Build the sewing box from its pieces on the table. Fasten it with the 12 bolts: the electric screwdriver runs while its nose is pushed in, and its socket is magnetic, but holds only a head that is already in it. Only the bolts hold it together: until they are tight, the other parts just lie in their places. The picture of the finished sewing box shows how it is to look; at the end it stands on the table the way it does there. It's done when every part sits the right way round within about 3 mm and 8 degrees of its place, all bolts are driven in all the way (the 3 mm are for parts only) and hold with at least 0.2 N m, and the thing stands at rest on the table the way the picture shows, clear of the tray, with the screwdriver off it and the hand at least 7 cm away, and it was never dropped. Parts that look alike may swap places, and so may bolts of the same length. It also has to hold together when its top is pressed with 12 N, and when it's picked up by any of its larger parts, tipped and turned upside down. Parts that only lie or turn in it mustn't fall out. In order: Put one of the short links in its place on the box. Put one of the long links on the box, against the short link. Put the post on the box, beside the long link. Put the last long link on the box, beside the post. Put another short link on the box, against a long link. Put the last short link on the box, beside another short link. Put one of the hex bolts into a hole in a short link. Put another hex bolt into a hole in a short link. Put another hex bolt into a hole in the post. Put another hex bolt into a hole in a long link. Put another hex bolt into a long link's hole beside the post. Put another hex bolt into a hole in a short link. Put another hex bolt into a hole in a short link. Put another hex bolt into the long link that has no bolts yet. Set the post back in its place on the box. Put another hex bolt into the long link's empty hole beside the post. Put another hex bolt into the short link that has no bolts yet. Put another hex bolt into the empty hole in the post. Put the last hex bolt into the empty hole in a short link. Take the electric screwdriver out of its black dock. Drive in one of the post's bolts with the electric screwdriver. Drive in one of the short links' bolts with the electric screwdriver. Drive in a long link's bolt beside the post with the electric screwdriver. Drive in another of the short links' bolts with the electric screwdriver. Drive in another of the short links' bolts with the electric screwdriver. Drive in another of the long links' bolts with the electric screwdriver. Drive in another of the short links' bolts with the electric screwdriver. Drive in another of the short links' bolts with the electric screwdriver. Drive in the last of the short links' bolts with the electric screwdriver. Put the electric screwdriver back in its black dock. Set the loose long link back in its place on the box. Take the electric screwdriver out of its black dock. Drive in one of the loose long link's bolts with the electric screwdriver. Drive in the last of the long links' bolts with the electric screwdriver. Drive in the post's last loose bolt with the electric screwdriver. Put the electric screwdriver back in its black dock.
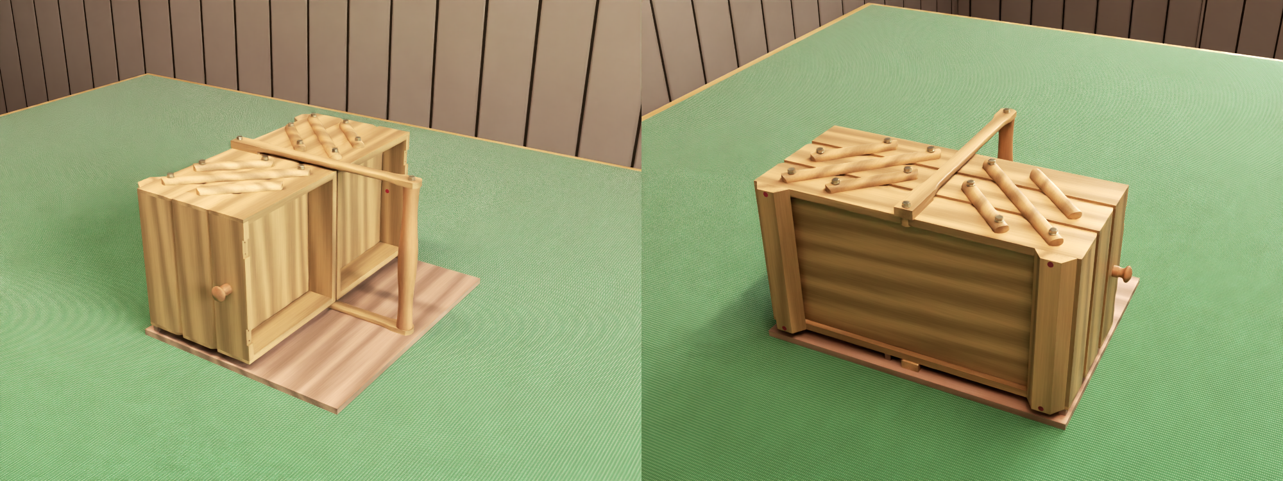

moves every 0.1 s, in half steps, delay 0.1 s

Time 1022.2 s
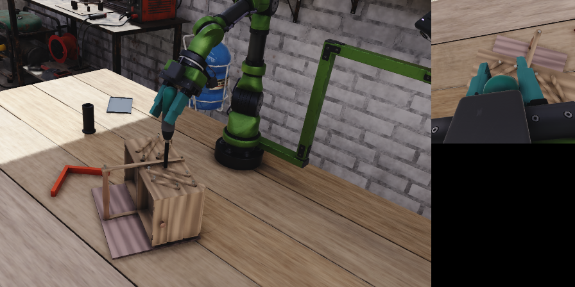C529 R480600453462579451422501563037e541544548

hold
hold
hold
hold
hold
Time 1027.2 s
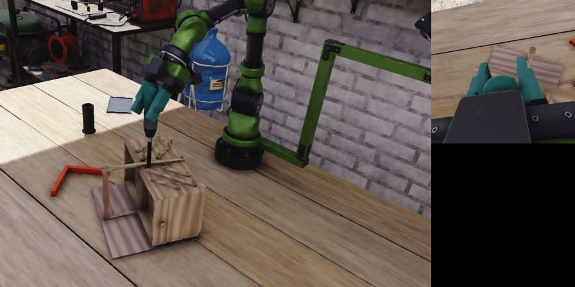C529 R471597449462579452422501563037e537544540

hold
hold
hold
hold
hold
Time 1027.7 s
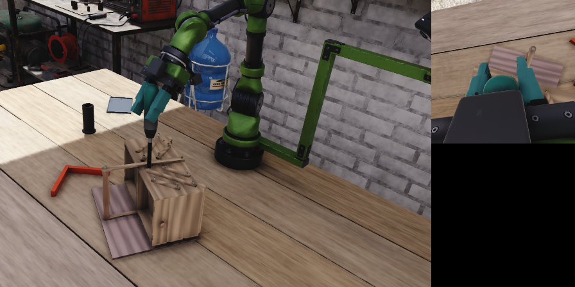C529 R471598449462579452422501563037e536544540

hold
hold
hold
hold
hold
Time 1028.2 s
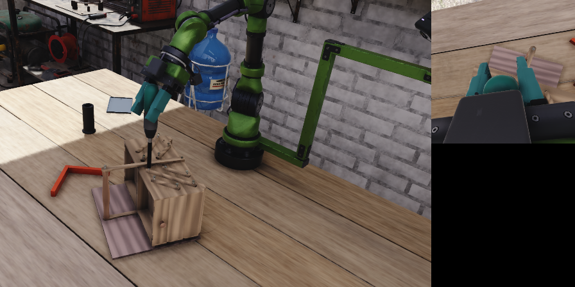C529 R471598449462579452422501563037e536544540

hold
hold
hold
R500500500
hold
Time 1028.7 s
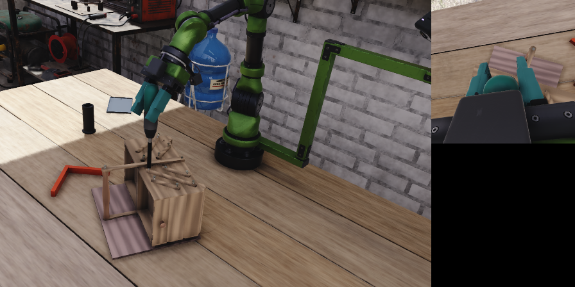C529 R471598449462579452422501563037e536544540

R500502500
R500504500
R501506502
hold
R500508500
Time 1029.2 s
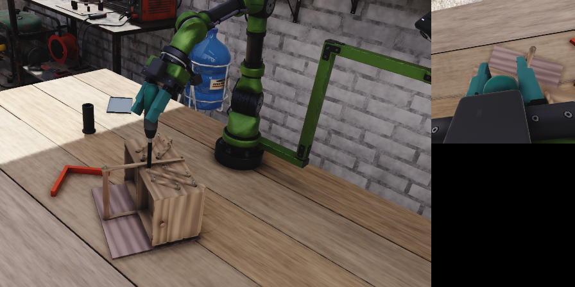C529 R471598449462579451422501563037e537544540

R500508500
R500510500
hold
R501510502
hold
R501508502
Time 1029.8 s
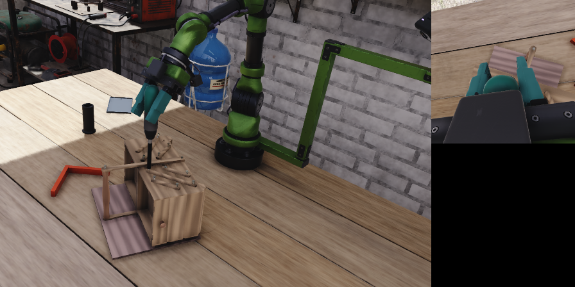C529 R471599449462578451422501563037e537544540

R499512498
hold
R500510500500500500500
R500512500
hold
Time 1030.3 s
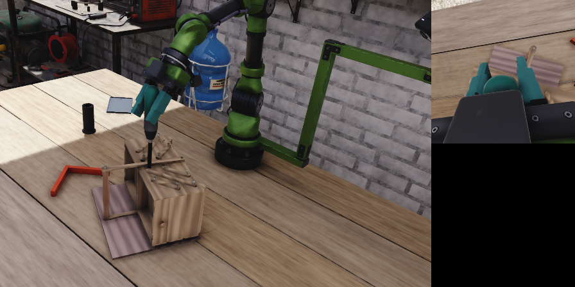C529 R471599449462579451422501563037e537544540

hold
hold
hold
R502510499
hold
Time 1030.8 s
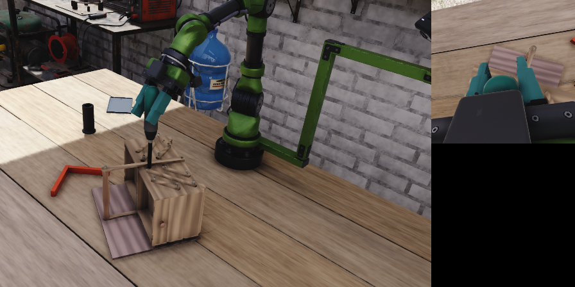C529 R471599449462579451422501563037e537544540

hold
hold
R502512499
hold
hold
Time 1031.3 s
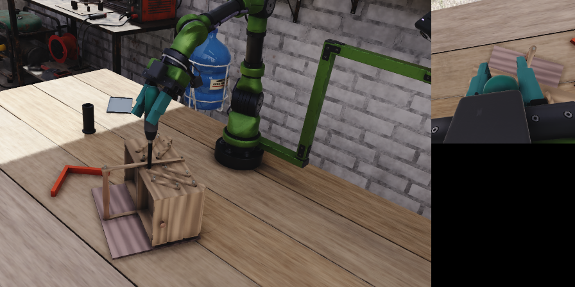C529 R471599449462578451422501563037e537544540

hold
hold
R500512500
hold
hold
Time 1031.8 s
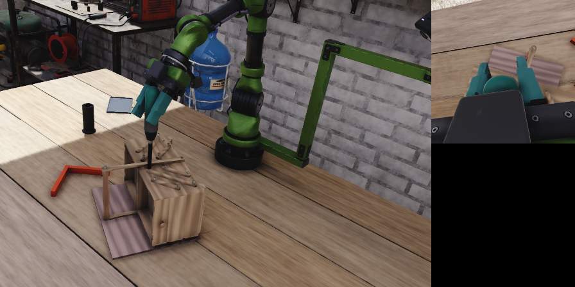C529 R471599449462578451422501563037e537544540

hold
hold
hold
hold
hold
